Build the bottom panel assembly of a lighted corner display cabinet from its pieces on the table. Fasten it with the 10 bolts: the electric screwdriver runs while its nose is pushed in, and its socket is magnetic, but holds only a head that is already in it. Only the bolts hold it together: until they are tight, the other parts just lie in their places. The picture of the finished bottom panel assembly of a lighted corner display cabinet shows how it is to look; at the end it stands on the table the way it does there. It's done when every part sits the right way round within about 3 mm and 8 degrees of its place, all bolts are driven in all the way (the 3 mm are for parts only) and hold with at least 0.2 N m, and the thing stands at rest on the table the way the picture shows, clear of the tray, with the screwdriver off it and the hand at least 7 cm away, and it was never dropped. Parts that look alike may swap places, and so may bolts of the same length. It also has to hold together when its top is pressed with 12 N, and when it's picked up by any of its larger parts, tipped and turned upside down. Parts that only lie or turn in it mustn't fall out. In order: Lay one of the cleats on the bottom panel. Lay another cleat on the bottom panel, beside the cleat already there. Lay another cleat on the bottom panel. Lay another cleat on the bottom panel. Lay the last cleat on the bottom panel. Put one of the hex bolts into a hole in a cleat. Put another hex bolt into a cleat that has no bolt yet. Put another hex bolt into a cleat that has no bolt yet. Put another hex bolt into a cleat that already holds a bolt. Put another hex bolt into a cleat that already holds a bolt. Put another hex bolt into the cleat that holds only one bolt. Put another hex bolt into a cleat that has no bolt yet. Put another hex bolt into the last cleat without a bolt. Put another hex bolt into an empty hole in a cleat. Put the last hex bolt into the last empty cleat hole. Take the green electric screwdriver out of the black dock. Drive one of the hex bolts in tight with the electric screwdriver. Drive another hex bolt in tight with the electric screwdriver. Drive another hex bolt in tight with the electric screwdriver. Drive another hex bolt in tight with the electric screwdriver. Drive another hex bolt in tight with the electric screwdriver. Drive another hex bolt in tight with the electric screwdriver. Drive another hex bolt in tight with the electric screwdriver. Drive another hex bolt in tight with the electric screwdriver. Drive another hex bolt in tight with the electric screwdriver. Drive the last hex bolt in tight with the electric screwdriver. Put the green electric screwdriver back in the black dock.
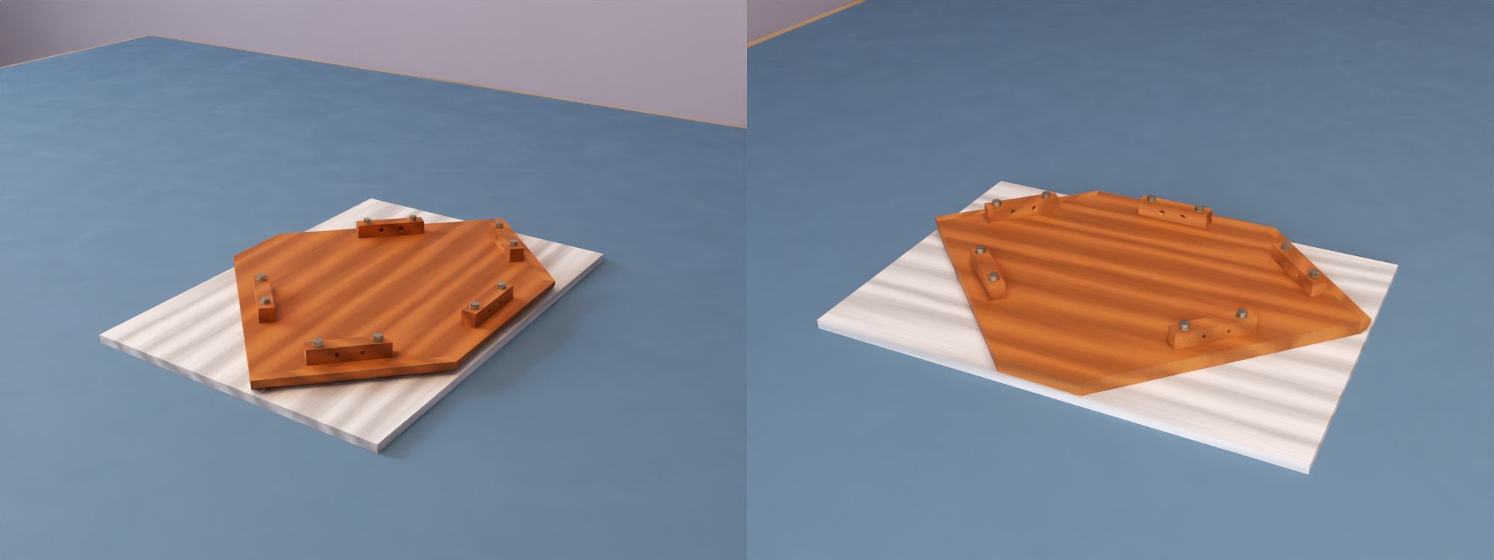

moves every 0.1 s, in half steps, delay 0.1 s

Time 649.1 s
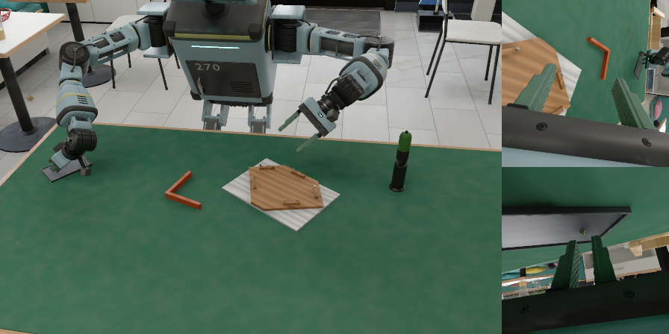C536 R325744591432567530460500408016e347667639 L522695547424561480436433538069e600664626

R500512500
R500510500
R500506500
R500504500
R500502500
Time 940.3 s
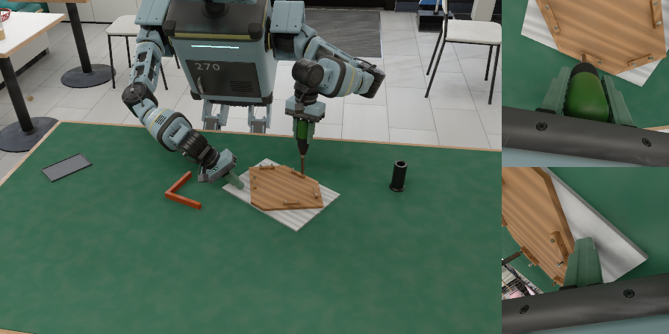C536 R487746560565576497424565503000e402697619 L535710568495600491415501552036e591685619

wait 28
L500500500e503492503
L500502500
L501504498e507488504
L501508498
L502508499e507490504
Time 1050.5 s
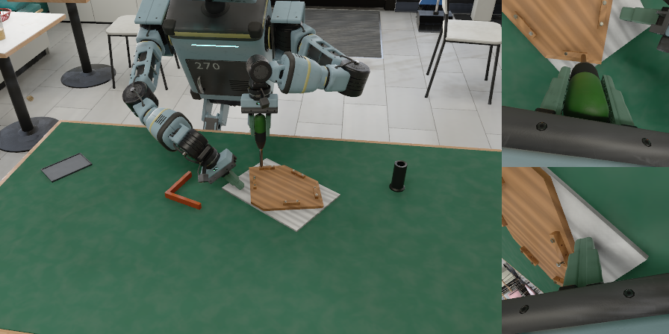C536 R487746560565576497424565503000e402697620 L502711581500599490400500507036e576675604

hold
hold
hold
L501510498
hold
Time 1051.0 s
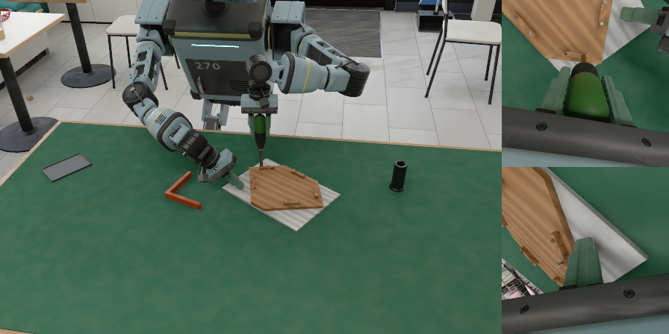C536 R487746560565576497424565503000e402697620 L502711581500599490400500507036e576676604

hold
L501510498
hold
hold
L500510500
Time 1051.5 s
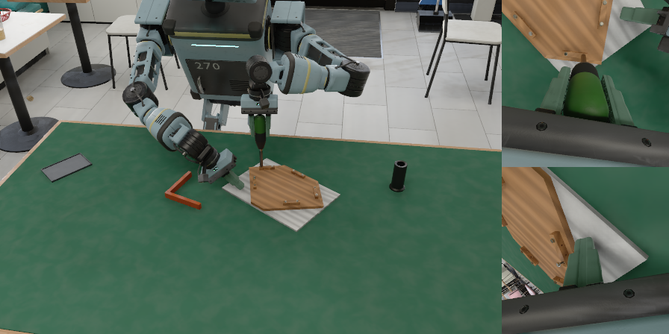C536 R487746560565576497424565503000e402697620 L502712581500599490400500507036e576676604

hold
hold
hold
hold
hold
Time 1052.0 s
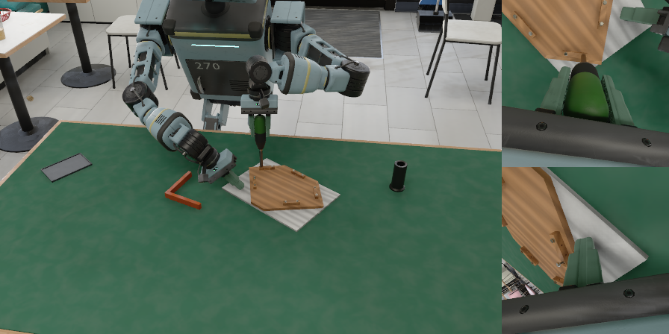C536 R487746560565576497424565503000e402697620 L502712581500599489400501507036e576676604

hold
hold
hold
L501510498
hold
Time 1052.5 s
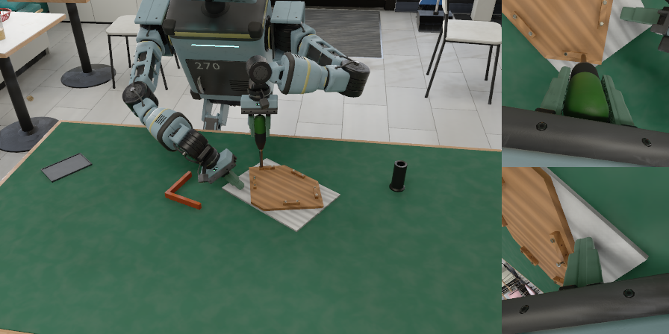C536 R487746560565576497424565503000e402697620 L502712581500599489400501507036e576676604

hold
hold
hold
hold
L501510498
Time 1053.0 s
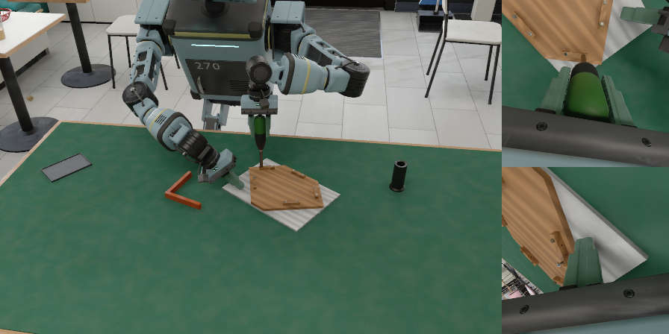C536 R487746560565576497424565503000e402697620 L502712581500599489400500506036e576676604

hold
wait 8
L501508498
L501504498501498498500
L501500498501496498500
L502496501500496500500
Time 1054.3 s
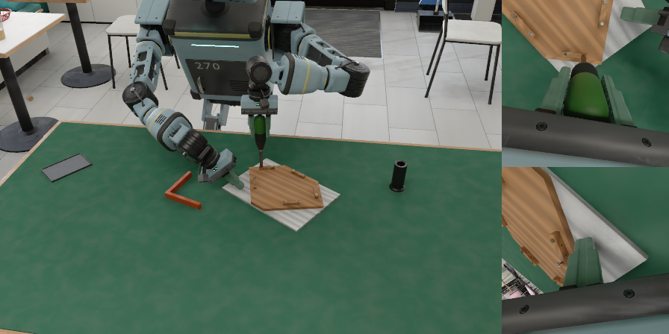C536 R487746560565576497424565503000e402697620 L502712581500599490400501506036e575676604

L502494501498496499500e502488499
L500494500
L501490498e501480498
L501484498
L501484498e501480498
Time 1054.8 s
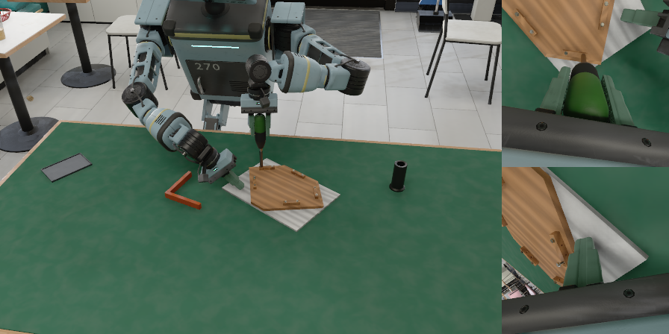C536 R487746560565576498424565503000e402697619 L502711581500599489400501503036e576673604

L500488500
L501488498
L500490500
L500492500
hold
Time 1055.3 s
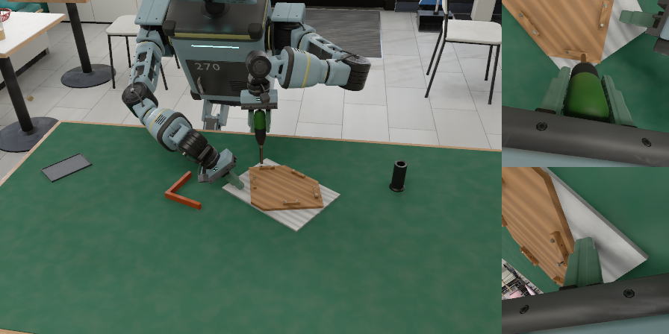C536 R487746560565576497424565503000e402697619 L502708581501599489400501503036e576670603

hold
hold
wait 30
L499498496502504501500
L495496488502510501500
L491496476500518500500
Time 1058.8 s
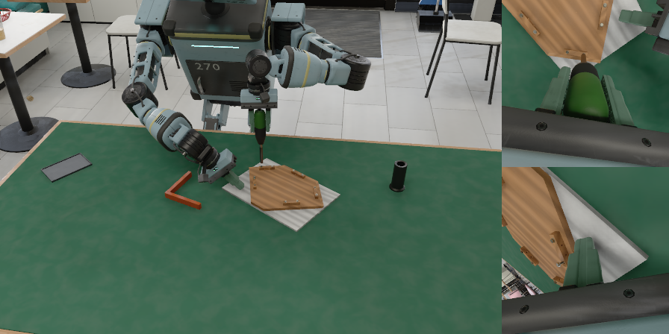C536 R487746560565576497424565503000e402697619 L502707581500599489400501505036e576670603

L486496462500528500500
L484496455500534500500
L484496455500536500500
L484498457498536499500
L487502460498532501500
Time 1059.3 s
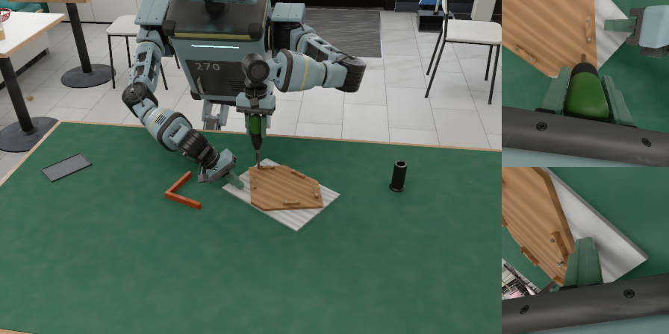C536 R487746560565576497424565503000e402697619 L499706571498600490405501531036e571670601

L490504472499524502500
L496506486500512500500
L497506495
hold
hold
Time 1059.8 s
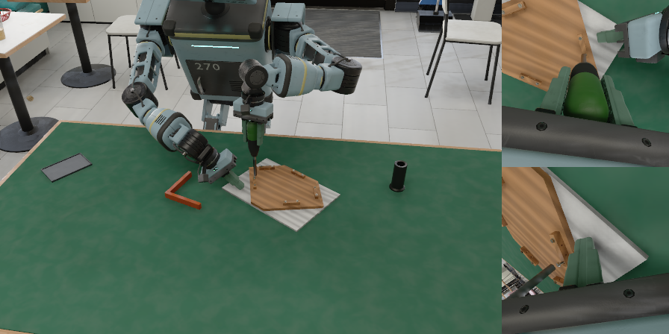C536 R487746560565576497424565503000e402697619 L496708565496599490412502547036e568671599

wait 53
L498500499
L498502499
L498504499
hold
L500502500
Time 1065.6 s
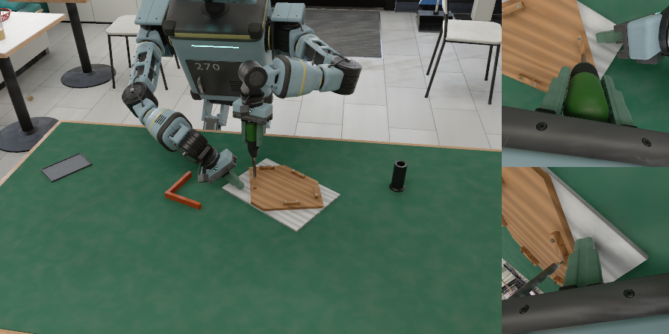C536 R487746560565576497424565503000e402697619 L496709565496599490412502547036e568671599

L500502500
hold
hold
hold
hold
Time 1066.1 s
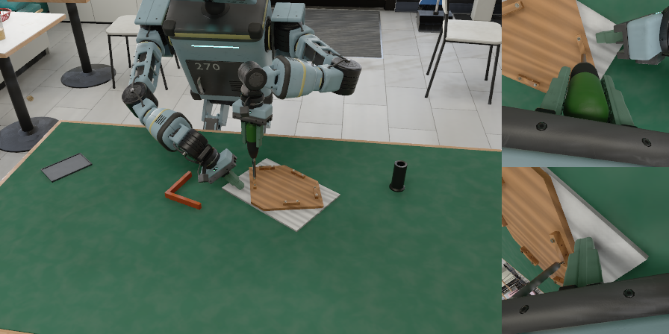C536 R487746560565576497424565503000e402697619 L496709565496599490412502547036e568671599

hold
hold
hold
hold
hold
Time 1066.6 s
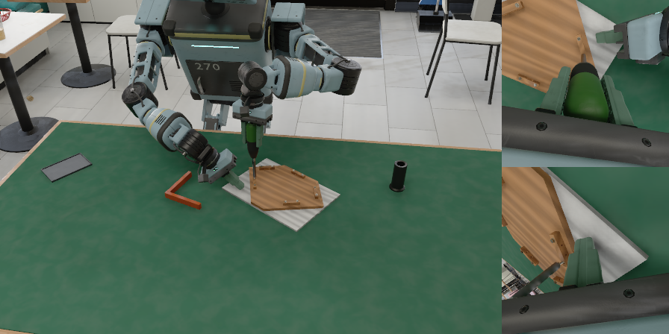C536 R487746560565576497424565503000e402697619 L496709565496599490412502547036e568671599

hold
hold
hold
hold
hold
hold
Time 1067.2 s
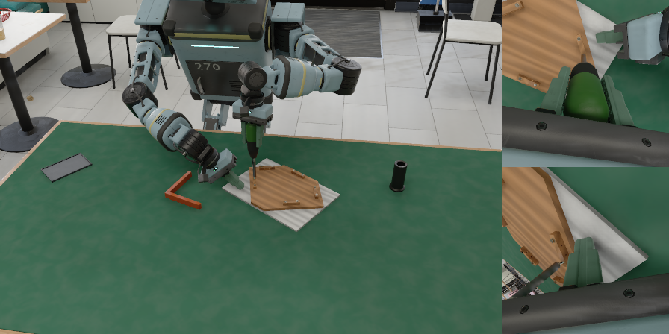C536 R487746560565576497424565503000e402697619 L496709565496599490412502547036e568671599

hold
hold
hold
hold
hold
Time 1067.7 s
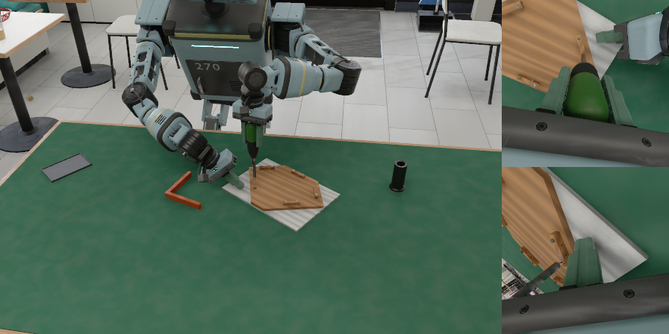C536 R487746560565576497424565503000e402697619 L496709565496599490412502547036e568671599

hold
hold
hold
hold
hold
hold
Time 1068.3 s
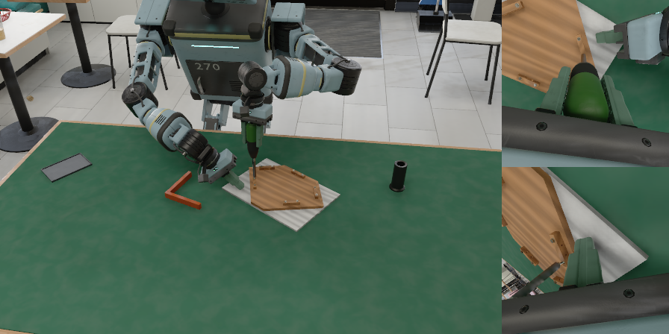C536 R487746560565576497424565503000e402697619 L496709565496599490412502547036e568671599

hold
hold
hold
hold
hold
hold
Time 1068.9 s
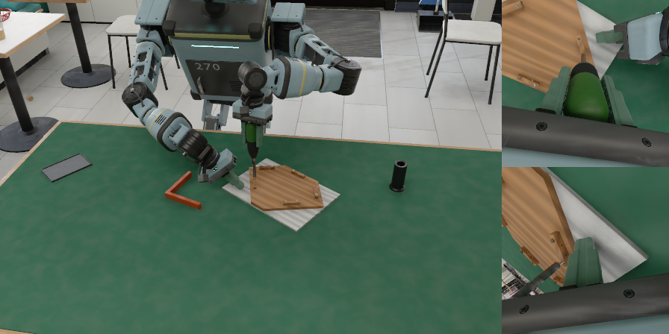C536 R487746560565576497424565503000e402697619 L496709565496599490412502547036e568671599

hold
hold
hold
hold
hold
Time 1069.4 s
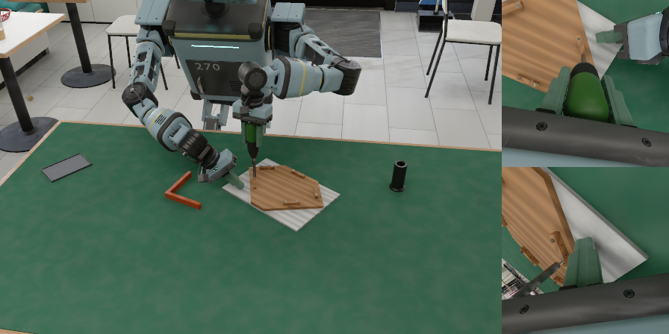C536 R487746560565576497424565503000e402697619 L496709565496599490412502547036e568671599

hold
hold
hold
hold
hold
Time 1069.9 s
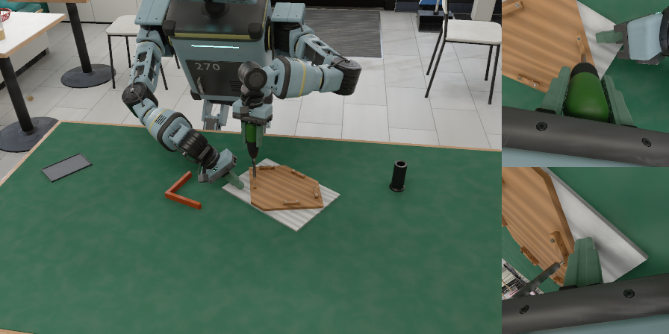C536 R487746560565576497424565503000e402697619 L496709565496599490412502547036e568671599

hold
L501500498
hold
hold
L500500500
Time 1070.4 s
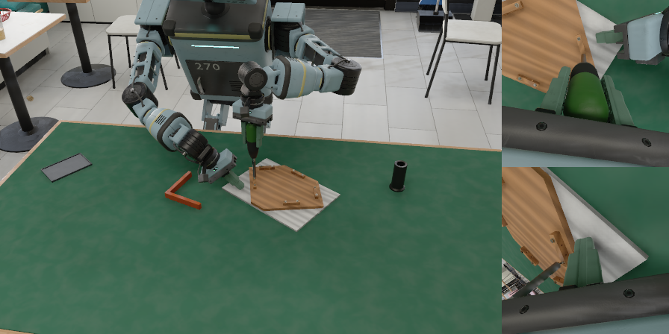C536 R487746560565576497424565503000e402697619 L496709565496599490412501547036e568671599

L499502502
hold
L499500502
L499500502
hold
